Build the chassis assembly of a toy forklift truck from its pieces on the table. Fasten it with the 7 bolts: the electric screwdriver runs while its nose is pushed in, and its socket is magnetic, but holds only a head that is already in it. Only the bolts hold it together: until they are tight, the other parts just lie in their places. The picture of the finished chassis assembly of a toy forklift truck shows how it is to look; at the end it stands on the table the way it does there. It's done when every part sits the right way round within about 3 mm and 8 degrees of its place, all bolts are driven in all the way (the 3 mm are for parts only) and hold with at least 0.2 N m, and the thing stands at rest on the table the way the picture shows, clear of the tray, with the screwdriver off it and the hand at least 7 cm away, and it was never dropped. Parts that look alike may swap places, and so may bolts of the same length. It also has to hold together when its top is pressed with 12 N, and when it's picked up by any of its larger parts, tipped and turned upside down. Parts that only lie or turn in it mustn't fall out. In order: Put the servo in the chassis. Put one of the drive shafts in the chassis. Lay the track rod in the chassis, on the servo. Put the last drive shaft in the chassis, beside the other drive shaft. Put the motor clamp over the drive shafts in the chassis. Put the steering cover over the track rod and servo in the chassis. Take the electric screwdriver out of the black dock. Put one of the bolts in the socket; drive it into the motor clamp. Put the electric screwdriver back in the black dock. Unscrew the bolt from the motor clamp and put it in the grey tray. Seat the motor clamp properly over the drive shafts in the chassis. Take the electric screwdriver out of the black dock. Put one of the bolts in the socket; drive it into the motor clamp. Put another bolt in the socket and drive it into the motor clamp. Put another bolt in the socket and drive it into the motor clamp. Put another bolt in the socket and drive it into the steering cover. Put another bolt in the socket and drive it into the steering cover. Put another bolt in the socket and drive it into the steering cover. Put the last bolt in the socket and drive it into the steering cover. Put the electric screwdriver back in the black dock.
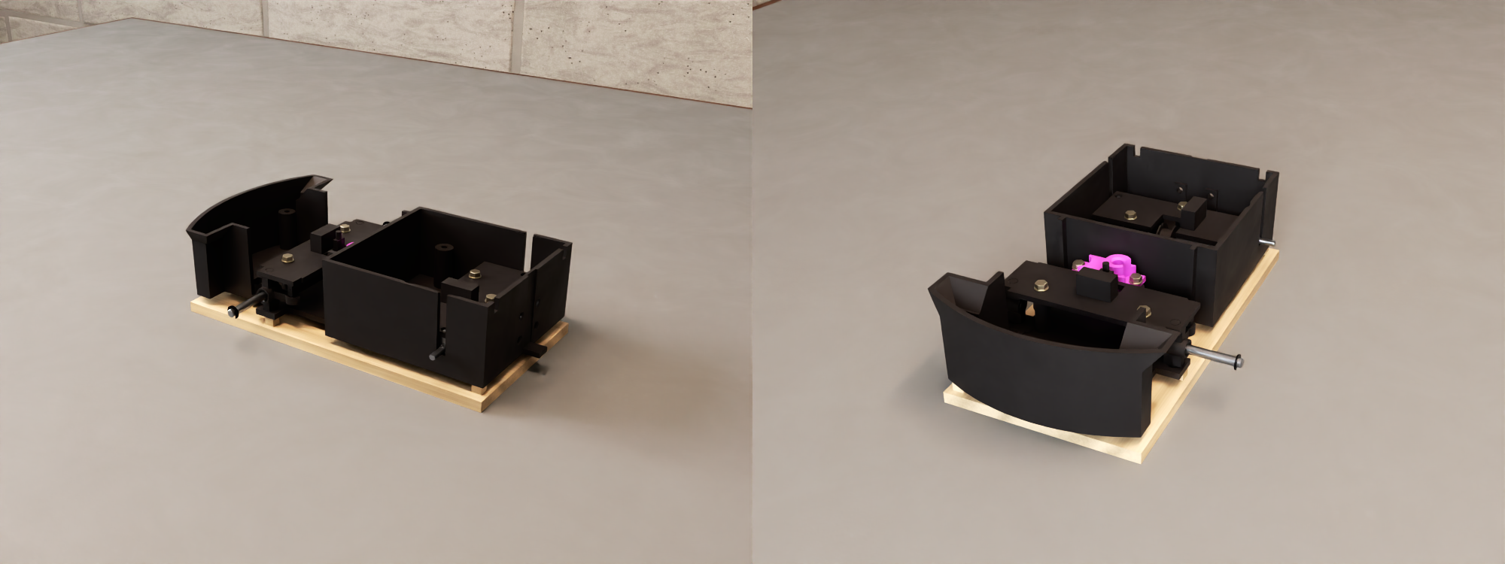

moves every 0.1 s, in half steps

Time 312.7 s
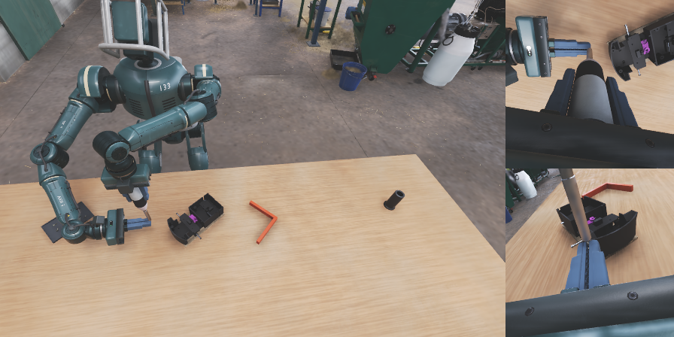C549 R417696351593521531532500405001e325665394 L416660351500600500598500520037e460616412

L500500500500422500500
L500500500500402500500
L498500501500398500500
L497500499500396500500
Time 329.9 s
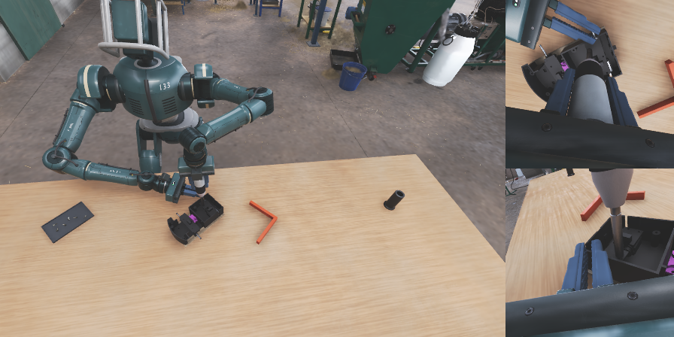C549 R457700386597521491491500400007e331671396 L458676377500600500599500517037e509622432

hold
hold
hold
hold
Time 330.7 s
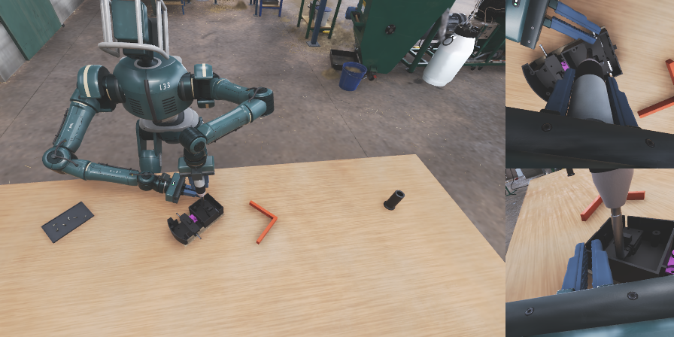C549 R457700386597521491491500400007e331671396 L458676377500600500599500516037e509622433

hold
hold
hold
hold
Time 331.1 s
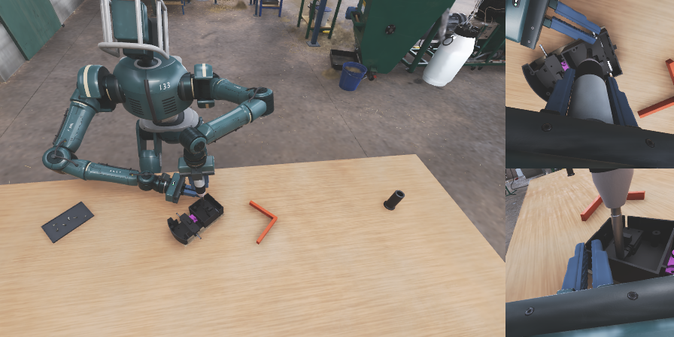C549 R457701386597521491491500400007e331671396 L458676377500600500599500516037e509622433

hold
Le506606481
hold
R501504497
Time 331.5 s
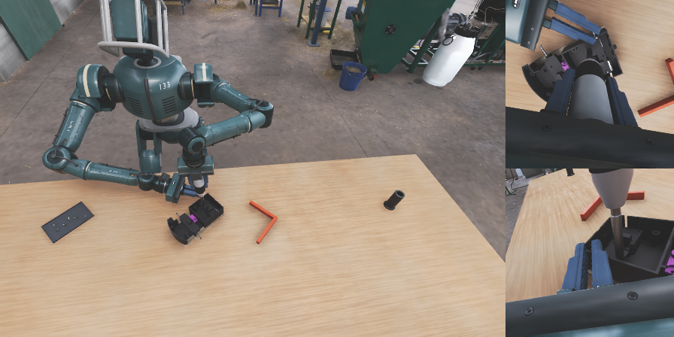C549 R457700386597521491491500400007e331671396 L457676377500600500599500516037e509634430

L504508500
hold
hold
hold
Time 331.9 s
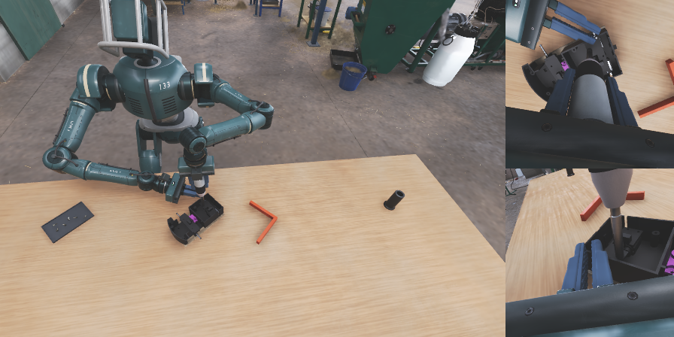C549 R457701386597521491491500400007e331671396 L458676377500600500599500516037e509635430

L503506501
L500502500
L502500499
L503500501
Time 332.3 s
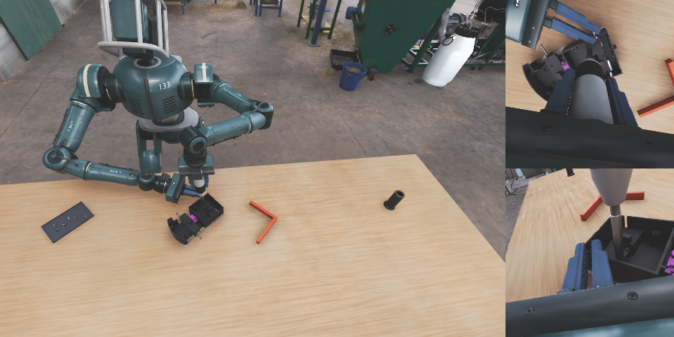C549 R457701386597521491491500400007e331671396 L458675377500600500599500516037e509635430

L503500501
hold
hold
hold
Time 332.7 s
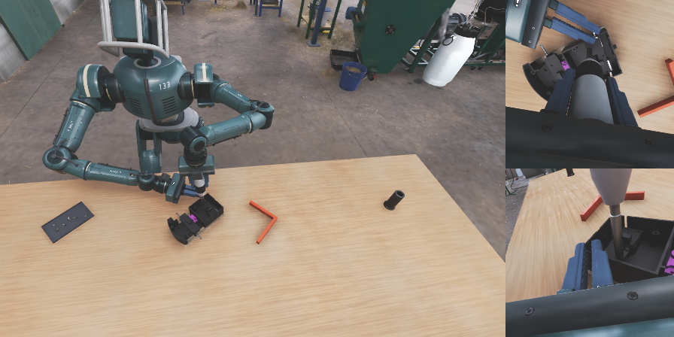C549 R457701386597521491491500400007e331671396 L458675377499600500599501516037e510635430

hold
hold
hold
hold
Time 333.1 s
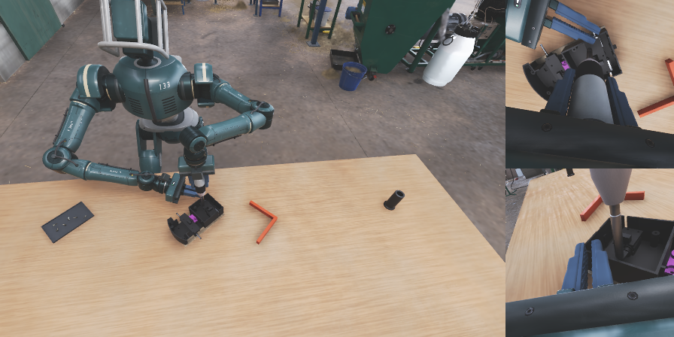C549 R457701386597521491491500400007e331671396 L458675377499600500599501516037e510635430

hold
hold
hold
hold
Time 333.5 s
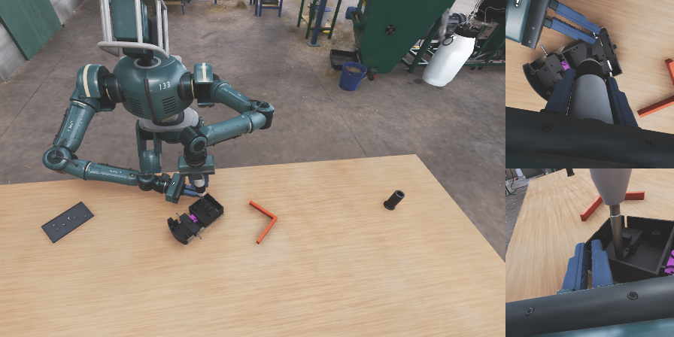C549 R457701386597521491491500400007e331671396 L458675377499600500599501516037e510635430

hold
hold
hold
hold
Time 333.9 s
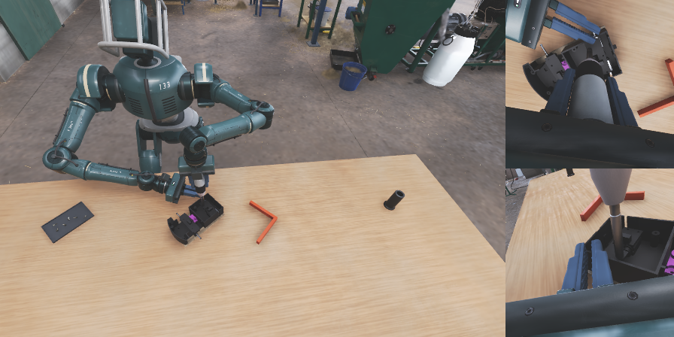C549 R457701386597521491491500400007e331671396 L458675377499600500599501516037e510635430

hold
hold
hold
hold
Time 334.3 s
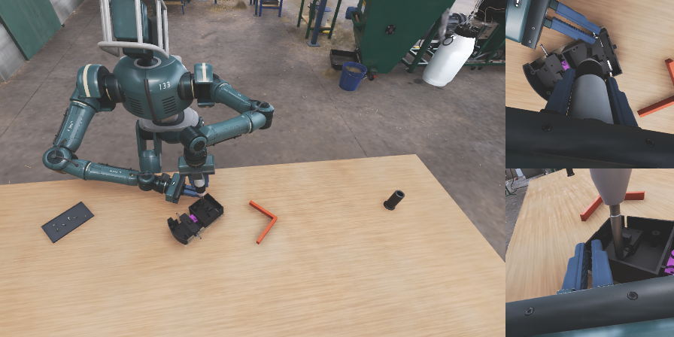C549 R457701386597521491491500400007e331671396 L458675377499600500599501516037e510635430

hold
hold
hold
hold
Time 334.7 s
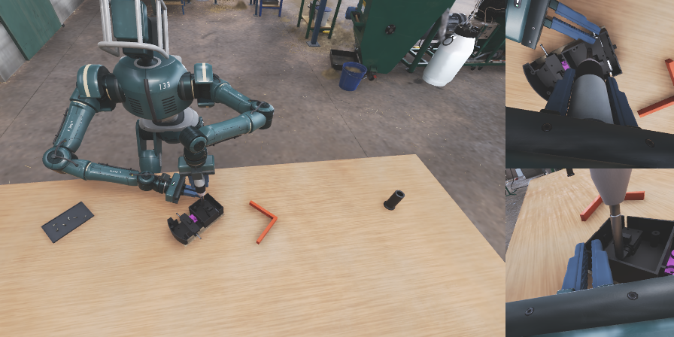C549 R457701386597521491491500400007e331671396 L458675377499600500599501516037e510635430

hold
hold
hold
hold
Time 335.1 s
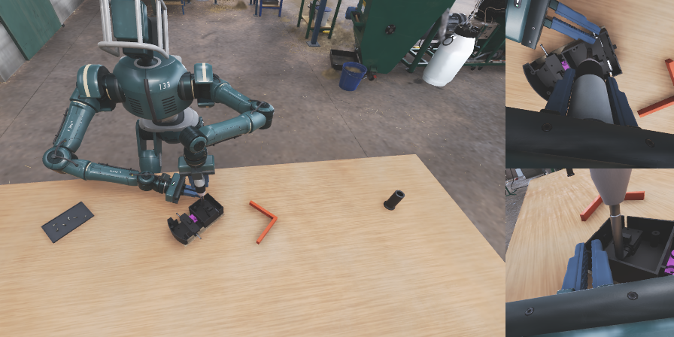C549 R457701386597521491491500400007e331671396 L458675377499600500599501516037e510635430

hold
hold
hold
hold
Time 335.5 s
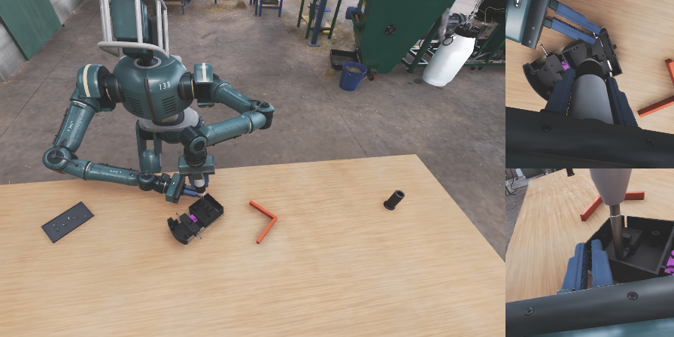C549 R457701386597521491491500400007e331671396 L458675377499600500599501516037e510635430

hold
hold
hold
hold
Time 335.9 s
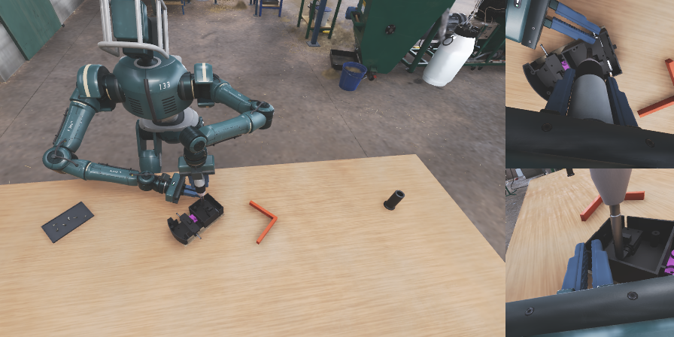C549 R457701386597521491491500400007e331671396 L458675377499600500599501516037e510635430

hold
hold
hold
hold
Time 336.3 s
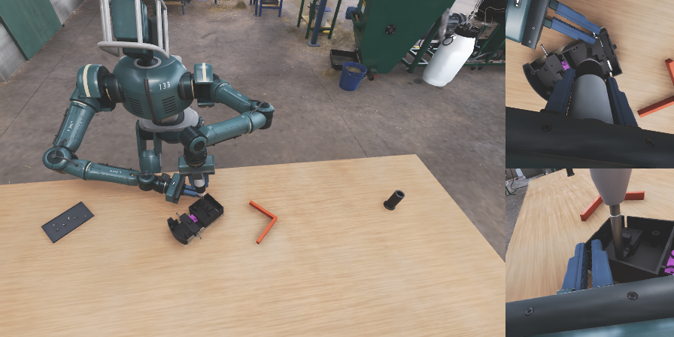C549 R457701386597521491491500400007e331671396 L458675377499600500599501516037e510635430

hold
hold
hold
hold
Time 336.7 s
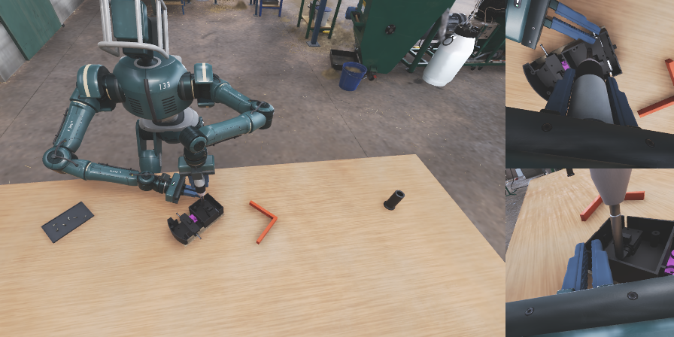C549 R457701386597521491491500400007e331671396 L458675377499600500599501516037e510635430

hold
hold
hold
hold
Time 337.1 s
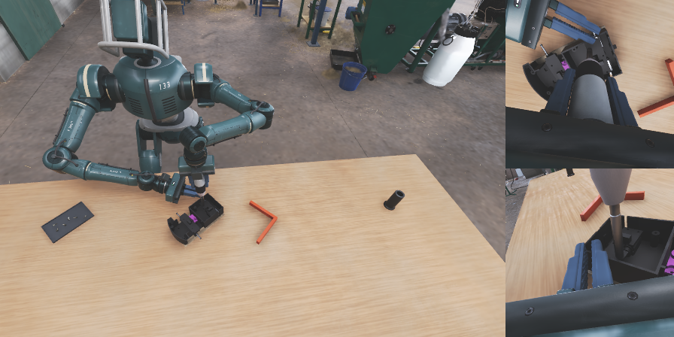C549 R457701386597521491491500400007e331671396 L458675377499600500599501516037e510635430

hold
hold
hold
hold
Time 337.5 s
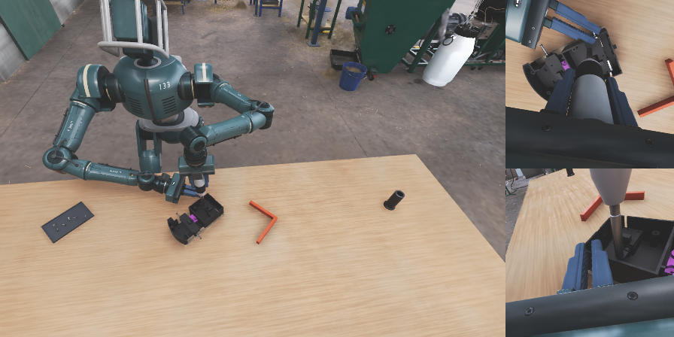C549 R457701386597521491491500400007e331671396 L458675377499600500599501516037e510635430

hold
hold
hold
hold
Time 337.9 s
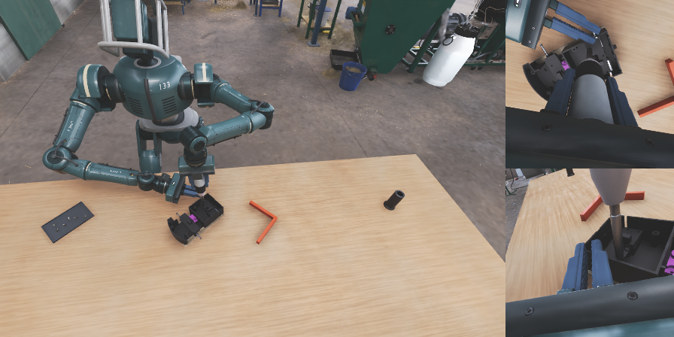C549 R457701386597521491491500400007e331671396 L458675377499600500599501516037e510635430

hold
hold
hold
hold
